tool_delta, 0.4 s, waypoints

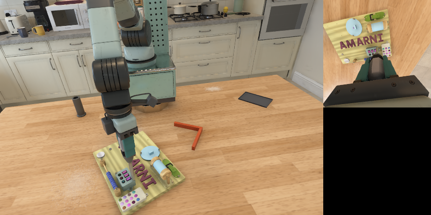R -125 393 411, -1 100 -1, 54 0 -84, 34. Camera 575, -4 54 84, 100 7 0

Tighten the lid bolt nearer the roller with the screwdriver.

R500499505500500500466
